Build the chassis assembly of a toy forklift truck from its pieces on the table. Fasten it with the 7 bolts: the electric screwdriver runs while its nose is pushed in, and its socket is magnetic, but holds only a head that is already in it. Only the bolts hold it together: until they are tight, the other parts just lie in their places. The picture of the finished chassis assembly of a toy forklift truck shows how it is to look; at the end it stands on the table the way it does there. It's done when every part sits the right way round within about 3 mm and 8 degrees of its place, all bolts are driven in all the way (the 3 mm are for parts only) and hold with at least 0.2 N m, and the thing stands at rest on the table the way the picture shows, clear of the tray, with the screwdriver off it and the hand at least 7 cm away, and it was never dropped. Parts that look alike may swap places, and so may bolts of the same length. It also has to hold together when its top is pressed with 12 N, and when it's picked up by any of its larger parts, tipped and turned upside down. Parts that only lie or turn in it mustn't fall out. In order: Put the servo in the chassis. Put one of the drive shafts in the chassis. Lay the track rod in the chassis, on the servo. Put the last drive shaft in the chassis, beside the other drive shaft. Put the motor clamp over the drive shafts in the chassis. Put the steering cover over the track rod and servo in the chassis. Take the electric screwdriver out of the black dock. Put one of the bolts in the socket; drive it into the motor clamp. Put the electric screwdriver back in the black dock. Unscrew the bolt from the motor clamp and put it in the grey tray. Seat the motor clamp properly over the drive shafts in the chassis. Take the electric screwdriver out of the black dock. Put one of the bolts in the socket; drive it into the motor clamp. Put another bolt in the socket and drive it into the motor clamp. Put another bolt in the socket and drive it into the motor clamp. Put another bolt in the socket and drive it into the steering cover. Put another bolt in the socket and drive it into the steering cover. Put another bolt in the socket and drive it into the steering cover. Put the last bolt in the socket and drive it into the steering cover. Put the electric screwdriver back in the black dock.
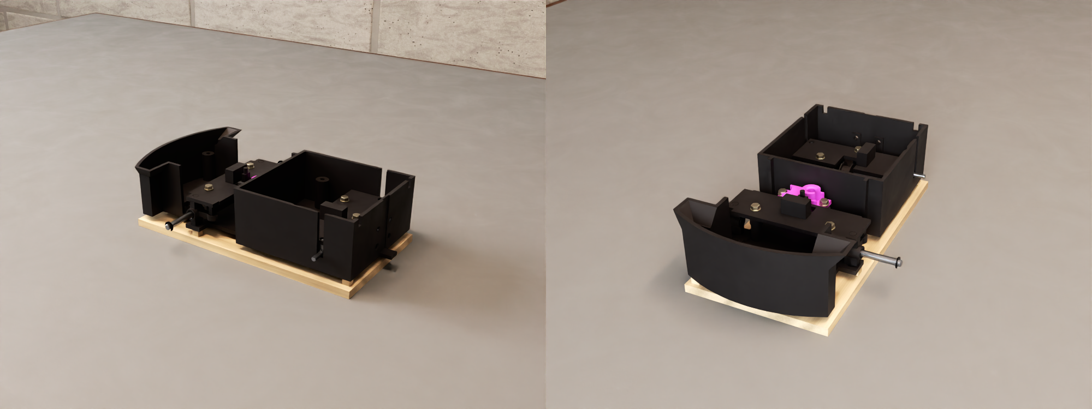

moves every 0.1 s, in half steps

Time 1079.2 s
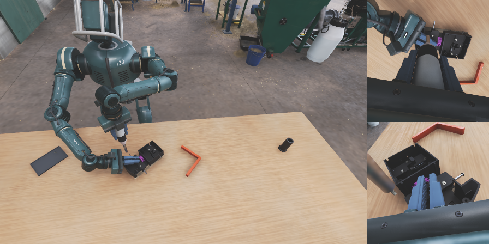C549 R450702357588536530532500405007e350666393 L437656360500600500579500562037e484621416

L529498512500536500500e526490516
L529496512502536499500
L530496514502538499500e526490516
L529500512500538500500
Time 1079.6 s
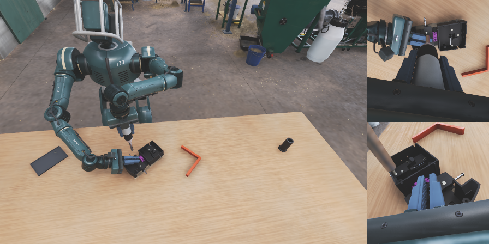C549 R450702357588536529532500405007e350666393 L443656363500600501593500538037e490620419

L531504511500536500500
L525514509500530500500
L516528505500518500500
L507540501500508500500
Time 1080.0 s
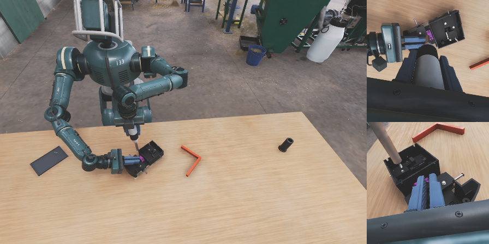C549 R450702357588536530532499405007e351666393 L449660365500600500599500517037e496622421

L502546499
L500546500
L501540502
L501528502
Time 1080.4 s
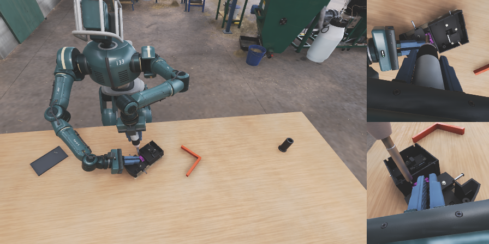C549 R450702357588536530532500405007e351666393 L449670365500600500599500516037e498627421

L500512500
L500502500
hold
hold
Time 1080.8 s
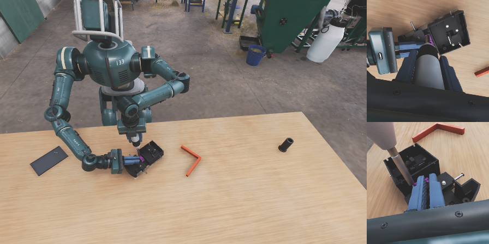C549 R450702357588536530532500405007e351666393 L449672365500600500599500516037e498628421

hold
hold
hold
hold
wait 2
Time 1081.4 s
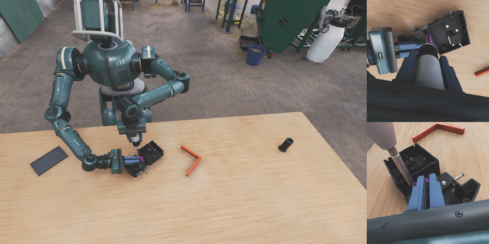C549 R450702357588536530532500405007e351666393 L449672365500600500599500516037e498628421

hold
hold
hold
hold
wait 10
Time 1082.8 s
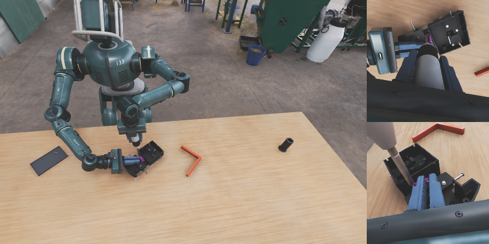C549 R450702357588536530532500405007e351666393 L449672365500600500599500516037e498628421

hold
hold
hold
hold
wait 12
